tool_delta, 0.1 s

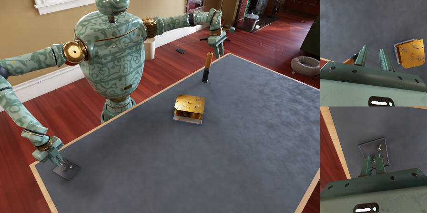R -471 818 508, 14 99 -5, 50 -3 86, 11. L 344 556 1052, 31 94 -13, -66 12 -74, 33. Base. Camera 866, 0 68 74, 100 0 0

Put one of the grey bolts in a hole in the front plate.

R473533493493499513489 L500500500500500500500 B500500500
